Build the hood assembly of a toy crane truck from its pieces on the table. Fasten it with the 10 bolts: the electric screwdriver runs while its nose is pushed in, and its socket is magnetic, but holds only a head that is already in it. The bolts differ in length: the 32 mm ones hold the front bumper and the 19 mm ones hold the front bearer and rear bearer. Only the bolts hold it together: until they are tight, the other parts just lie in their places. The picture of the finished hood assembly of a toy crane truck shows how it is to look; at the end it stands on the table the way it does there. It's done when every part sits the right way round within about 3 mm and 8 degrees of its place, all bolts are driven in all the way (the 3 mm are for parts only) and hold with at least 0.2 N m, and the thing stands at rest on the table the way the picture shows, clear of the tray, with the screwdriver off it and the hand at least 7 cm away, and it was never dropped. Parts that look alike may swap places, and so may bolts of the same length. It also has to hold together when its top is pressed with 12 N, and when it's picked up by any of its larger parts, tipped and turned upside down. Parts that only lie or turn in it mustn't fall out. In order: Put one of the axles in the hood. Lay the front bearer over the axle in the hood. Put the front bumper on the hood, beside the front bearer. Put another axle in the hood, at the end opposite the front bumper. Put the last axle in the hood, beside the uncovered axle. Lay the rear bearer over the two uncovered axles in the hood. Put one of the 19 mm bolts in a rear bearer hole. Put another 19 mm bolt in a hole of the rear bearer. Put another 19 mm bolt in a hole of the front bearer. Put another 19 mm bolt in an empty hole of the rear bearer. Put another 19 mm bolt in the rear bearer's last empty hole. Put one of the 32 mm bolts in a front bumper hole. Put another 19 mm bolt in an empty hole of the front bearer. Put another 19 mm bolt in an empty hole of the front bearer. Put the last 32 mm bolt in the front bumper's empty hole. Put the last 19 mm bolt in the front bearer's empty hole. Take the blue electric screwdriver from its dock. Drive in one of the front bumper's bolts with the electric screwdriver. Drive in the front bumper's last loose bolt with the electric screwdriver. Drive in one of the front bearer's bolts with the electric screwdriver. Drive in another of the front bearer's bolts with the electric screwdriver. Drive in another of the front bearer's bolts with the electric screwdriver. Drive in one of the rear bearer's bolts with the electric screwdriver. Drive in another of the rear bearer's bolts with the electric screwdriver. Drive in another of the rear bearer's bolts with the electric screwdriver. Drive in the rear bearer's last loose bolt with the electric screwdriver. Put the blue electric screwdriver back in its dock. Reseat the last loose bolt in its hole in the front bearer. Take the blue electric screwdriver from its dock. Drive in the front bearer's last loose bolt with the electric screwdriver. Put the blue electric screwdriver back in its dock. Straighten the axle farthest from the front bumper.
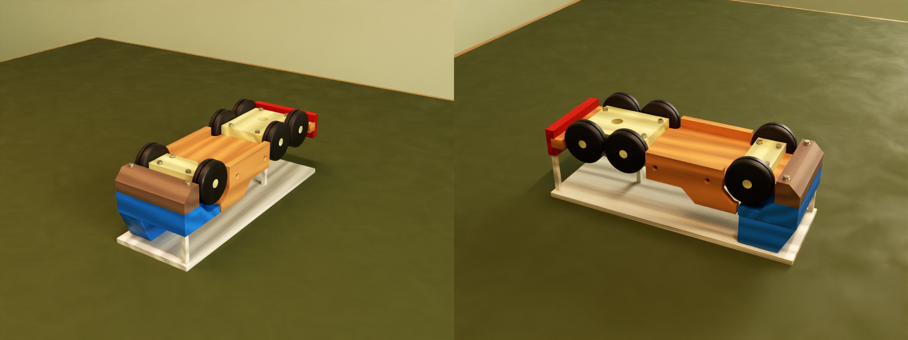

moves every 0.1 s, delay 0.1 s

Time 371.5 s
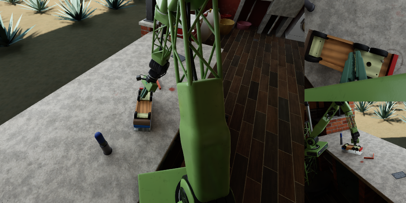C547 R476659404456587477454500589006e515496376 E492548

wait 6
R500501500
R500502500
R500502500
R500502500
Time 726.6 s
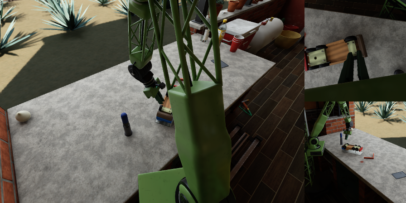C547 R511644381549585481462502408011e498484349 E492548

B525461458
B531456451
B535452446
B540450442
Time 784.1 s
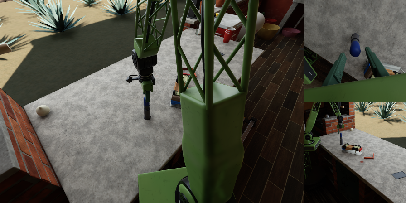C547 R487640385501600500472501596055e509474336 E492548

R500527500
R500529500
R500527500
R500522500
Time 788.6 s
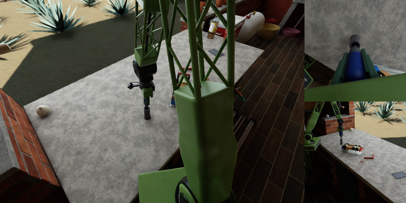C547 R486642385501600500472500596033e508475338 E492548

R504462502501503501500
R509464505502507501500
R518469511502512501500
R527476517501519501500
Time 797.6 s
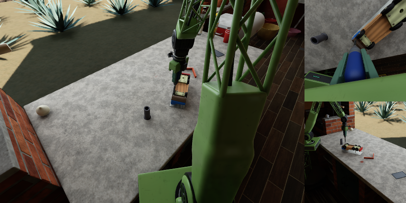C547 R530630412500600499569501572033e535474342 E492548

R500505500
R500504500
R500504500
R500504500
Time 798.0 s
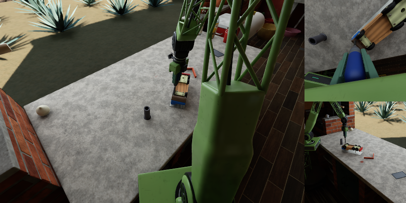C547 R530632412500600499569501572033e535475344 E492548

R500503500
R500503499
R500504499
hold
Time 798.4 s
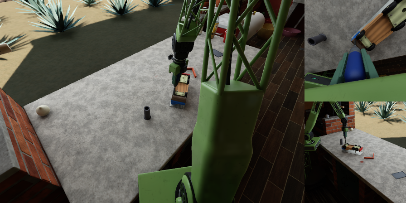C547 R530633412500600499569501572033e535476345 E492548

R500503500
hold
hold
R500503501
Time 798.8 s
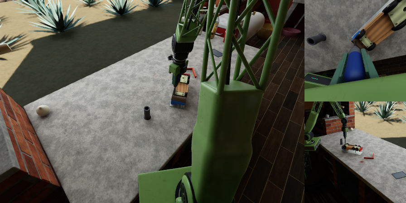C547 R530633412500600499569501572033e535476346 E492548

hold
R500503500
R500503500
hold
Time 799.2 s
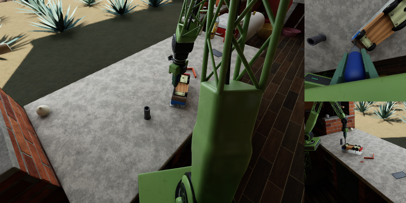C547 R530634412500600499569501572033e535476346 E492548

R500503501
hold
R500504501
hold
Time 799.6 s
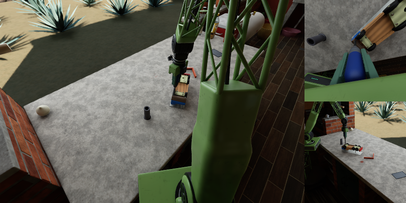C547 R530634412500600499569501572033e535476347 E492548

R500503500
hold
R500504500
hold
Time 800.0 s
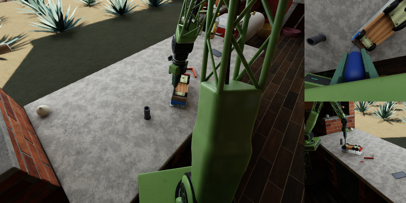C547 R530634412500600499569501572033e535476347 E492548

hold
hold
hold
R500504501
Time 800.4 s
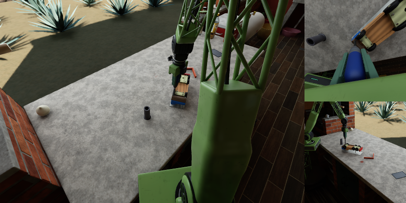C547 R530634412500600499569501572033e535476347 E492548

hold
hold
hold
hold
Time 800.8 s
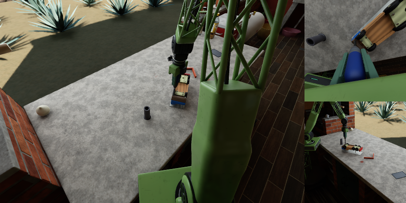C547 R530635412500600499569501572033e535476347 E492548

R500504501
hold
hold
R500504500
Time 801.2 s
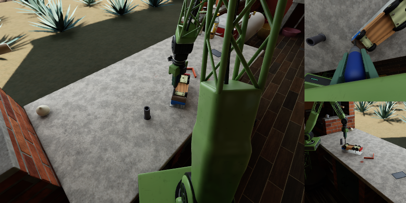C547 R530635412500600499569501572033e535477347 E492548

hold
hold
hold
R500504501
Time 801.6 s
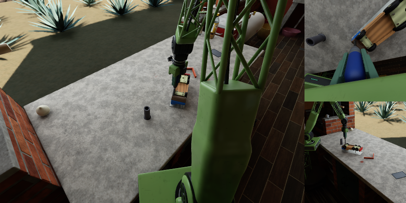C547 R530635412500600499569501572033e535477347 E492548

hold
R500504501
hold
hold
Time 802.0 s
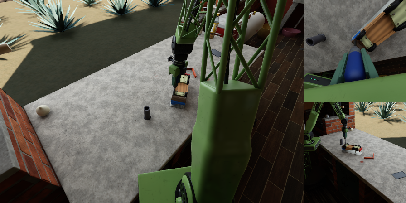C547 R530635412500600499569501572033e535477347 E492548

hold
R500504501
hold
hold
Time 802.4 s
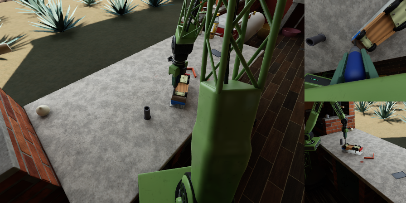C547 R530635412500600499569501572033e535477348 E492548

R501504500
hold
R500504501
R500504501
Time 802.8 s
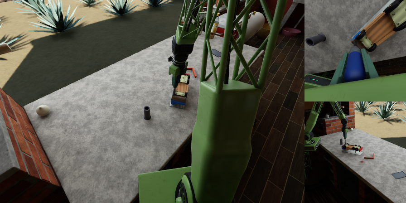C547 R530635412500600499569501572033e535477348 E492548

hold
hold
hold
R500504501
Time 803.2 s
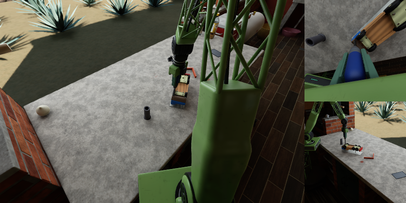C547 R530636412500600499569501572033e535477348 E492548

hold
hold
hold
hold
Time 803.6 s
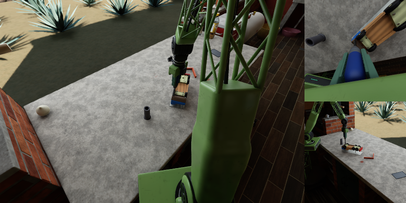C547 R530636412500600499569501572033e535477348 E492548

R500504501
hold
hold
hold
